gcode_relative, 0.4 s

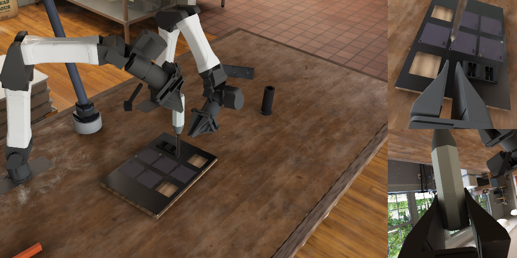R 388 58 240, 50 62 -60, -78 63 1, 34. L 373 139 88, 15 -85 -50, -98 -17 -1, 12. Camera 1034 -653 883, -51 62 -60, 75 66 4

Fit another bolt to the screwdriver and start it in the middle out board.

T1 G91 G1 X-0.7 Y1.9 Z-12.1 A-0.9 B0.1 C-2.7 S23.8
